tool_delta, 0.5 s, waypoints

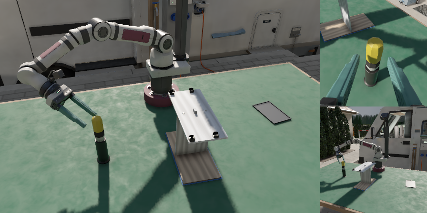R -241 565 722, 79 53 -31, -37 1 -93, 50. Camera 745, 0 58 81, 100 0 0

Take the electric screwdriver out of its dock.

R501500520500498499500
